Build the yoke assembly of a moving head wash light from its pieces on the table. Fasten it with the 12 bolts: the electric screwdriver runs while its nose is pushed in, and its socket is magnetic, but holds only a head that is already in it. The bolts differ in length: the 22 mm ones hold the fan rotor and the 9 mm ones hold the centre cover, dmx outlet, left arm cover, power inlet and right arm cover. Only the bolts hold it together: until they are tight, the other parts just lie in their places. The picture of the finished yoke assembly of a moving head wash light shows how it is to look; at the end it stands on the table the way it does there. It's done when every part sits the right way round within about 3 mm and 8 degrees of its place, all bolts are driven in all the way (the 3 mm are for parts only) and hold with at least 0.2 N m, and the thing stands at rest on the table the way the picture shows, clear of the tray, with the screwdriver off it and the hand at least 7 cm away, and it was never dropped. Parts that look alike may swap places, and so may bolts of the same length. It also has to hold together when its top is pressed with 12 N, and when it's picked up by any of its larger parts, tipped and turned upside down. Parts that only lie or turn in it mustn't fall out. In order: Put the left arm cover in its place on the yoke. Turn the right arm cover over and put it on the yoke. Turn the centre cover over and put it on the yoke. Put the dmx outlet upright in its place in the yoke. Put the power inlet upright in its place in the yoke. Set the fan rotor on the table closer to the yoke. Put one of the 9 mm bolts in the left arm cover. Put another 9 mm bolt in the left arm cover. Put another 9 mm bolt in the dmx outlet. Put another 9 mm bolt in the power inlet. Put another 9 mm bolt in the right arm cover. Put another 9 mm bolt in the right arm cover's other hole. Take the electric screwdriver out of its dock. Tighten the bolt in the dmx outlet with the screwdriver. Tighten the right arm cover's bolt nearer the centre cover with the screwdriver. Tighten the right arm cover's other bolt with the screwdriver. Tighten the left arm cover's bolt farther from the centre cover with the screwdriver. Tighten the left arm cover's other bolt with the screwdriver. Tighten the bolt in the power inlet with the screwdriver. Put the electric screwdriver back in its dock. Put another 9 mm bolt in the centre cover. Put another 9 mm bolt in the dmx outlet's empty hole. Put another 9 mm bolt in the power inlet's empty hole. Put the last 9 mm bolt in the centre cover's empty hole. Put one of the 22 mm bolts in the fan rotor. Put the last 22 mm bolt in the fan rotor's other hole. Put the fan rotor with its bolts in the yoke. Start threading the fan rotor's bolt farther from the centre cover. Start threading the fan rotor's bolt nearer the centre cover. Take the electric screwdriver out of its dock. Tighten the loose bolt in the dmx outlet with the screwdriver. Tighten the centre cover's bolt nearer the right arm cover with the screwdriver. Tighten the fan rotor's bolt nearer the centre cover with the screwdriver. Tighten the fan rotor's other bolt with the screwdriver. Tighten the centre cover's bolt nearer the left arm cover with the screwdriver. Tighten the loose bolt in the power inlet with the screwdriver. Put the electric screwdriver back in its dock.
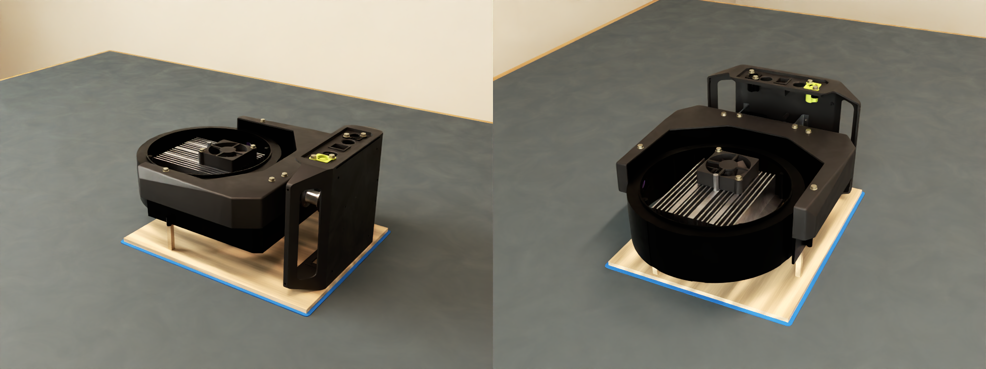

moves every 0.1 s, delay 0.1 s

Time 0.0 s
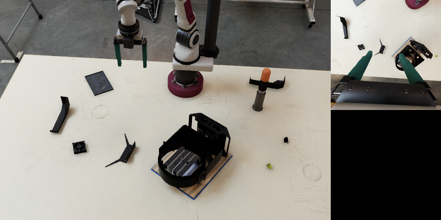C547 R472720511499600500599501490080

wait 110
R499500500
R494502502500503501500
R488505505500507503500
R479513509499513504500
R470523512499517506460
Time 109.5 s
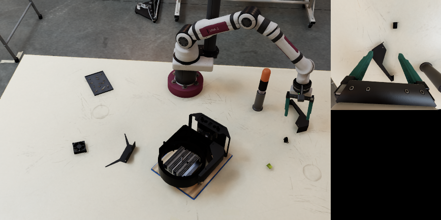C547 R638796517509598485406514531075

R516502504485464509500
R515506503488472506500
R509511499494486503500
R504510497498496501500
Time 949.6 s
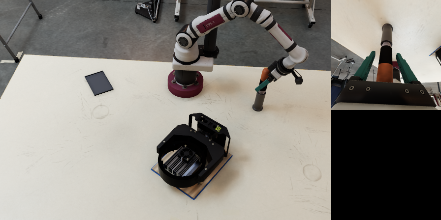C547 R603780546465589530435500424062

hold
R500500500500500500460
R500500500500500500460
R500500500500500500460
R500500500500500500460
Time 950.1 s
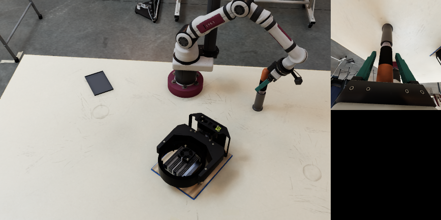C547 R603780546465589530435500424049

R500500500500500500465
hold
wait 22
R500495500
R500489499
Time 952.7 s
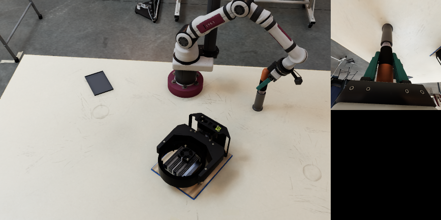C547 R602780546465589530435500424035

R501483499
R501478499
R500472500
R500465500
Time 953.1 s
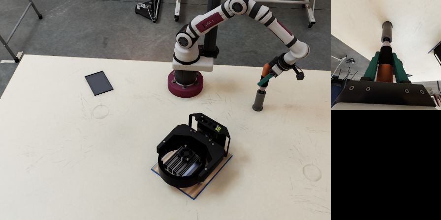C547 R603773546465589529435500424035

R500461500
R501458500
R495464496501494499500
R485474489501485497500
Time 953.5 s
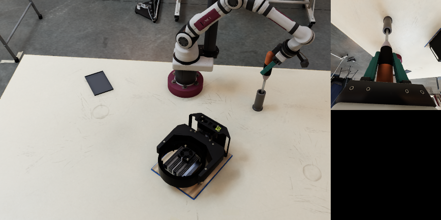C547 R603756546466589529436500423035

R477485482501478496500
R472493477500474496500
R469497473499472496500
R469498473499471496500
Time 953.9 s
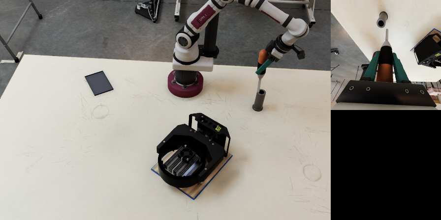C547 R593751538464591519464505407035

R469497473499471497500
R469496473499471498500
R469496473499471498500
R469496473499470498500
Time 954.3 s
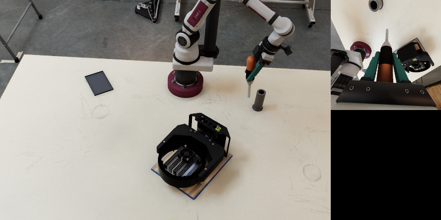C547 R580750526465593503505505400035

R470496475499470499500
R470495476498471499500
R471494477498471499500
R471494477498471500500
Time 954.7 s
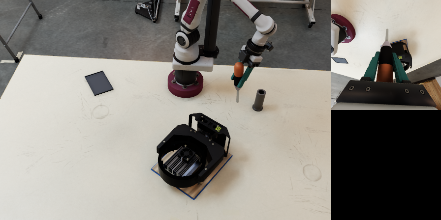C547 R568748516470595487546503411035

R471492478498470500500
R471491479497470500500
R471492481497471501500
R471491482496471501500
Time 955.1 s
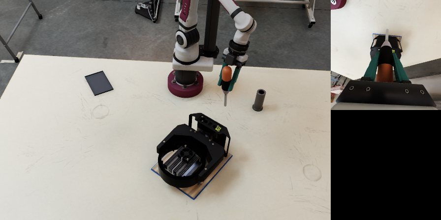C547 R556745508480594473579500439035

R472489482495471501500
R472488482494472502500
R473490482492473503500
R475492482491475503500
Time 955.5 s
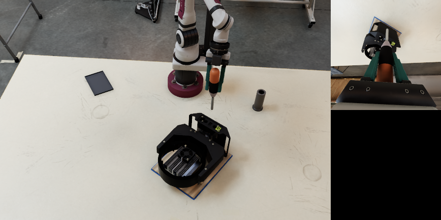C547 R544741501493592461597498477035

R481499487494482503500
R490506493497491502500
R497506498498497501500
R500503500
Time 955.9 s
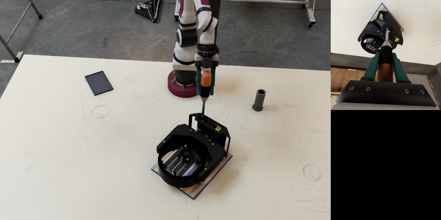C547 R538742497499589454600500498035

R500500500
hold
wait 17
R500500500
R500502500
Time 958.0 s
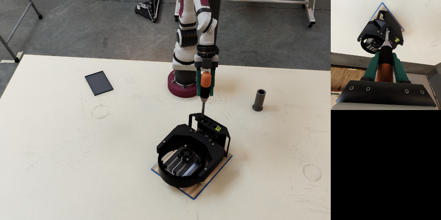C547 R538743497500588453600500499035

R500502500
R500501500
R500502500
hold
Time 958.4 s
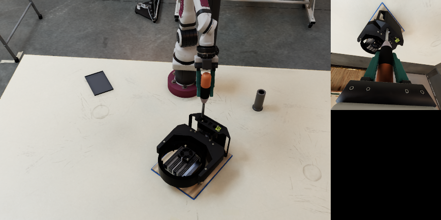C547 R538744496500588453600500499035

R500503500
hold
hold
R500503501
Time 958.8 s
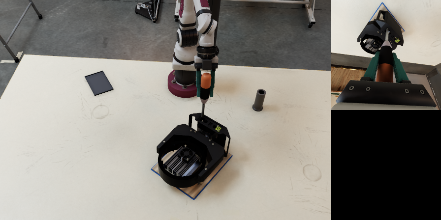C547 R538744496499588453600500499035

hold
hold
hold
R501503500
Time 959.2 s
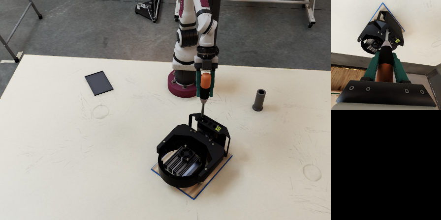C547 R538744497499588453600500499035

hold
R500503499
R500502499
hold
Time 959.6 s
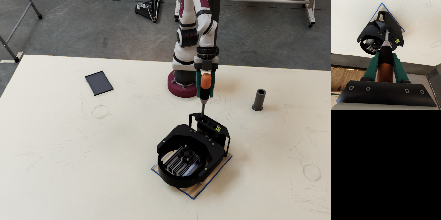C547 R538745497499589454600500499035

R500503500
hold
hold
hold
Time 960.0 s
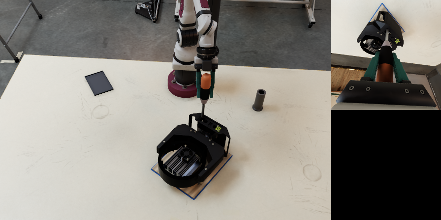C547 R538745497499589453600500499035

R500503500
hold
hold
hold
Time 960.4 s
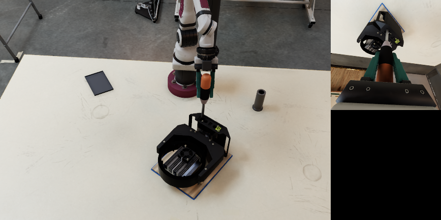C547 R538745497499588453600500499035

hold
R500503499
hold
hold
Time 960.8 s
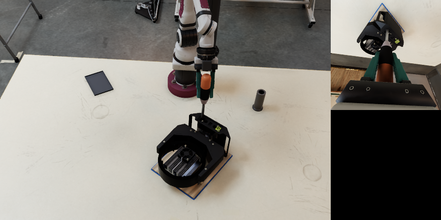C547 R538746497499589454600500499035

hold
R500503500
hold
hold
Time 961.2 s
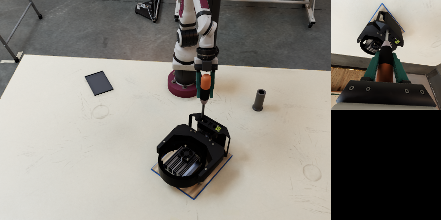C547 R538746497499588453600500499035

hold
hold
hold
hold
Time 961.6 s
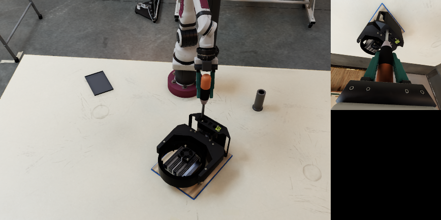C547 R538746497499588453600500499035

hold
hold
hold
hold
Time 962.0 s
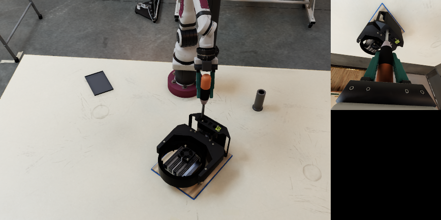C547 R538746497500588453600500499035

hold
R500503500
hold
hold
hold
hold
R500503500
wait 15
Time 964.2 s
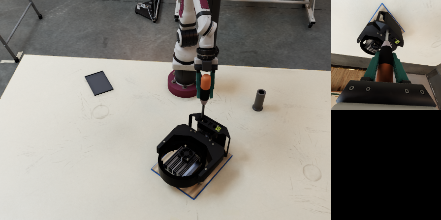C547 R538746497499588453600500499035

hold
hold
hold
hold
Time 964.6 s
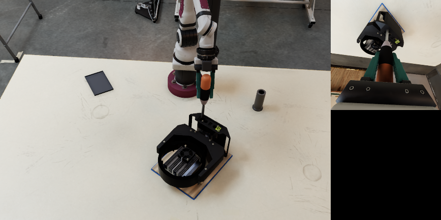C547 R538746497499588453600500499035

hold
R500500499
R500496499
R500493500
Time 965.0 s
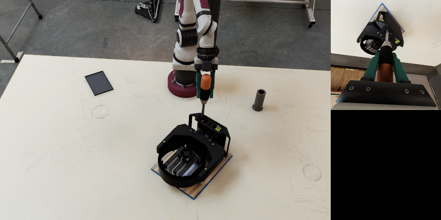C547 R538746497499589454600500499035

R500492500
R500492500
R500495500
hold
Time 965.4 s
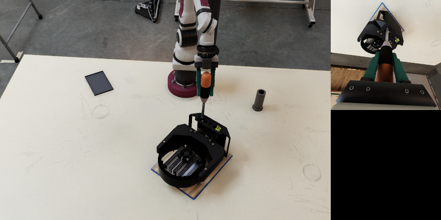C547 R538743497500588453600500499035

hold
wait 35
R499496499
R498491497
R493492489499500501500
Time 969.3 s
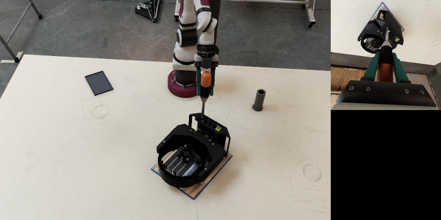C547 R538742496500588453600500499035

R486501477498499501500
R484512473
R487521478500500500500
R492522487501501500500
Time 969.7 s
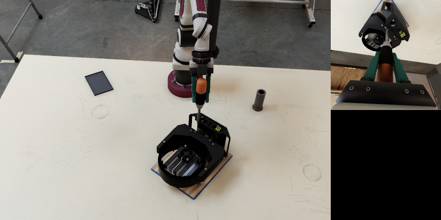C547 R533744487500588453600500500035

R496517494
R498510499
R499504500
R500501500
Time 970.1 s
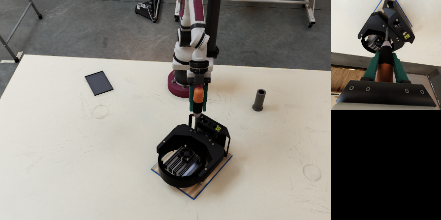C547 R531751485499588453600500499035

hold
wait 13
R500500501
R500501501
R500502501
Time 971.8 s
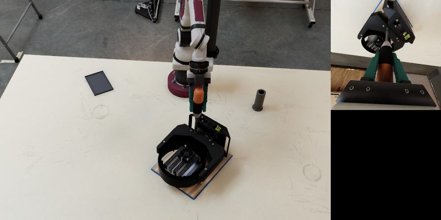C547 R531751485499588453600500499035

R500502501
R500502500
R500502500
hold
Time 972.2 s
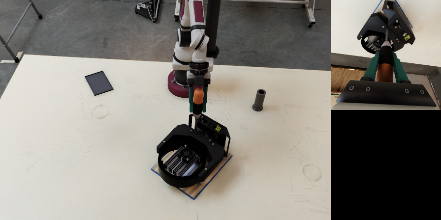C547 R531753485499588453600500499035

R500502500
R500503500
hold
hold
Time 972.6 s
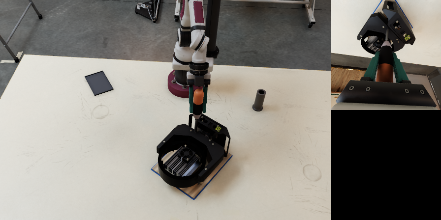C547 R531753485499588453600500499035

R500503500
hold
hold
hold
